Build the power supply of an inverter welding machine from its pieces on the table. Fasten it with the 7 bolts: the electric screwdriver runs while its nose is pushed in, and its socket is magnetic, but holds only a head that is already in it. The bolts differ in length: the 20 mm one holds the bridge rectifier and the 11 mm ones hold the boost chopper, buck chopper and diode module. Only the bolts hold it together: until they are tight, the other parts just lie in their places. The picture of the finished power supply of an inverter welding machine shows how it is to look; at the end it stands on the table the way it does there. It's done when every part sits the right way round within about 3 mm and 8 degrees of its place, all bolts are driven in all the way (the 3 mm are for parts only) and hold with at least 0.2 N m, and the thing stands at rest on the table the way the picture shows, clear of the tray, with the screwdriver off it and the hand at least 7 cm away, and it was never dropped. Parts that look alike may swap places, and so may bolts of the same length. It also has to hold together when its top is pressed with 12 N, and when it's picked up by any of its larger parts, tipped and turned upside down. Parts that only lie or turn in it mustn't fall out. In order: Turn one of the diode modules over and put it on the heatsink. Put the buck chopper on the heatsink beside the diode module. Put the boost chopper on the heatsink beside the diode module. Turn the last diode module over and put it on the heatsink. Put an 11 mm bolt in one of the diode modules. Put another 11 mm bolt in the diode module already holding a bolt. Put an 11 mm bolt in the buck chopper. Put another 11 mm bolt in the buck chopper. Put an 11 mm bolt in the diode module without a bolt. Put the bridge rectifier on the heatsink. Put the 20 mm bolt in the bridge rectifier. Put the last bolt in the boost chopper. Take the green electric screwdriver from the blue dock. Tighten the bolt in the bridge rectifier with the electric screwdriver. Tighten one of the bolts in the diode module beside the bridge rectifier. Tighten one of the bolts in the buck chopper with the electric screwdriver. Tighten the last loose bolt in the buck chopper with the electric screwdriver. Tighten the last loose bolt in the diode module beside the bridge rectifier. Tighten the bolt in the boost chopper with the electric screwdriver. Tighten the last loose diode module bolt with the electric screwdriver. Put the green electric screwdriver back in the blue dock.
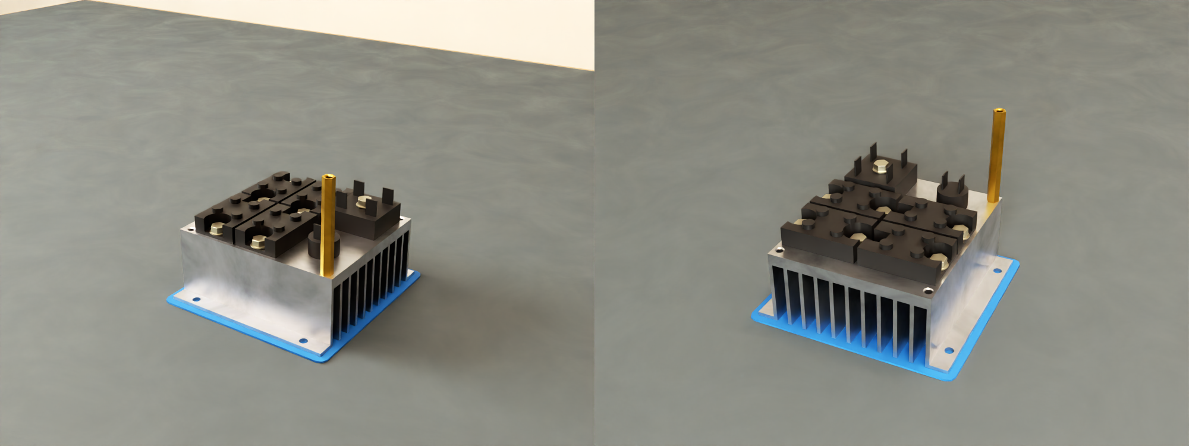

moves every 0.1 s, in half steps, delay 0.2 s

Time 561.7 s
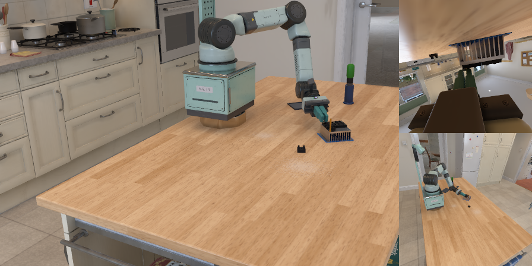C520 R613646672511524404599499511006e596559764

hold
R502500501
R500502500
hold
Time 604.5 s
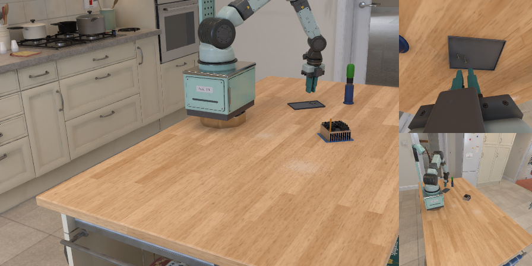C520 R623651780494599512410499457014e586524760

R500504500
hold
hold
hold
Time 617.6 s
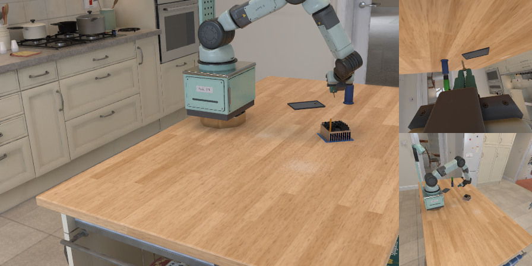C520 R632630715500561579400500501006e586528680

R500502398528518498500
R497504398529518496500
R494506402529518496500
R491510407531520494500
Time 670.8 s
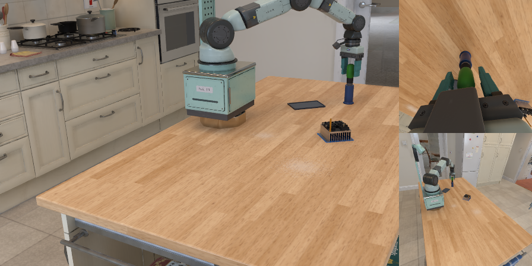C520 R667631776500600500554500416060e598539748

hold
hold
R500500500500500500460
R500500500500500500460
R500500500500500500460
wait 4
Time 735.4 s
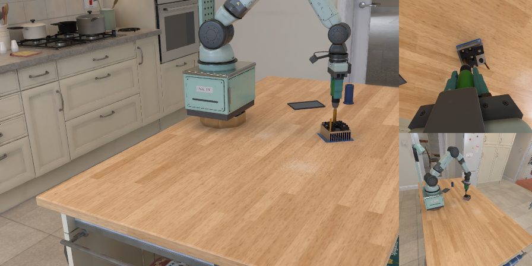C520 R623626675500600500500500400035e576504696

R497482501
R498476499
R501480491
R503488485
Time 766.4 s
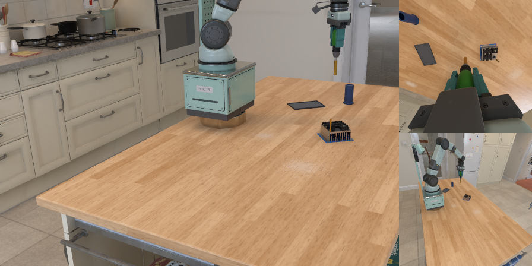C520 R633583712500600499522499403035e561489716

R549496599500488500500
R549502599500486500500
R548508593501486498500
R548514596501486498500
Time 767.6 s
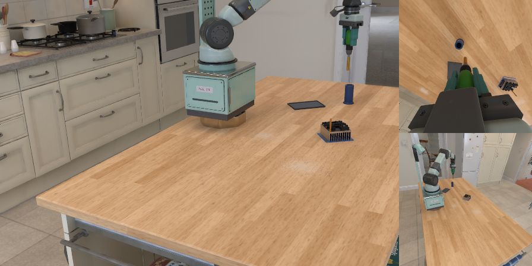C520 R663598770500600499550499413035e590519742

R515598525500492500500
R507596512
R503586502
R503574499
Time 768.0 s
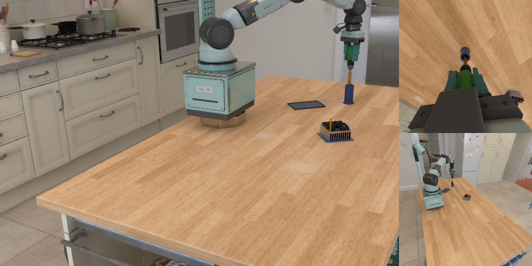C520 R667618777500600499555499416035e596533746

R501558498
R499542497
R497528498
R498516499
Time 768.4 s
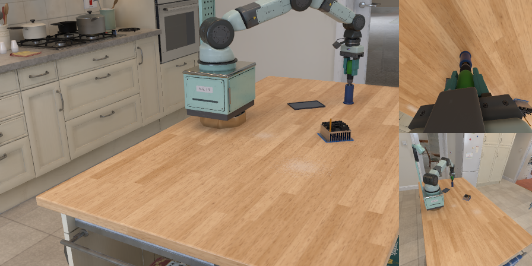C520 R667632777500600499555499416035e599540747

hold
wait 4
R499500502500500500525
hold
hold
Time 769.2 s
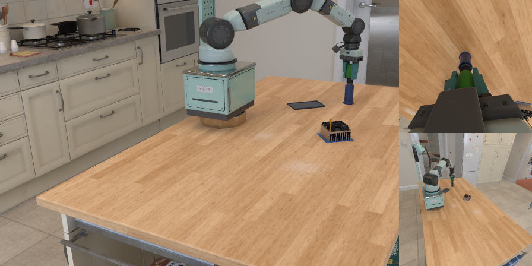C520 R667634776500600499555499416035e599541747

hold
hold
hold
R499496497
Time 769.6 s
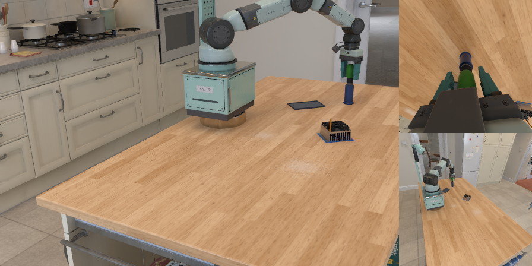C520 R667634777500600499555499416060e599541747

R498488499
R500470500
R500448500
R501432498
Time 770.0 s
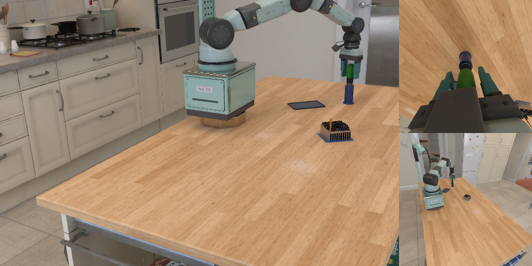C520 R667631776500600499555499416060e598539747

R501424498
R503424499
R500432500
R498444499
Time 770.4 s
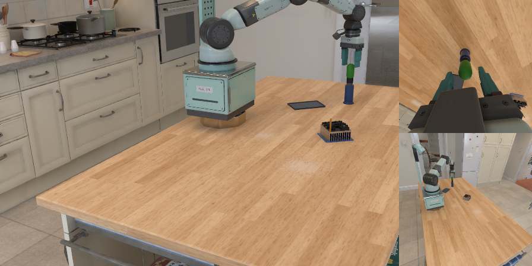C520 R667617776500600499555499416060e596533746

R500456500
R502466501
R501478503
R499488502
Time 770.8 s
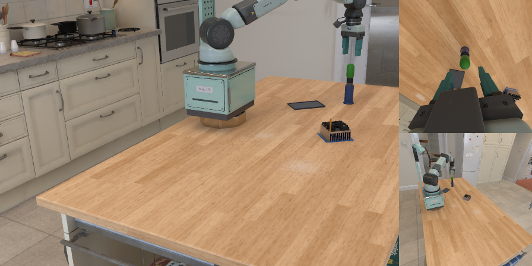C520 R667606776500600499555499416060e594528746

hold
hold
hold
hold
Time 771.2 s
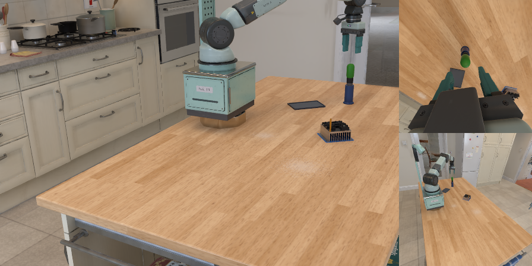C520 R667604776500600499555499416060e594527746

hold
hold
hold
hold
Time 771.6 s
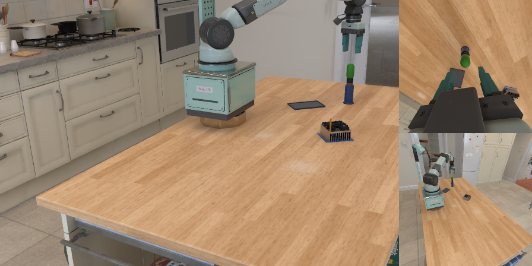C520 R667604776500600499555499416060e594527746

hold
hold
hold
hold
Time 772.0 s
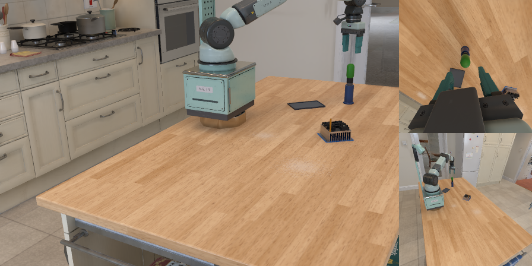C520 R667604776500600499555499416060e594527746

done
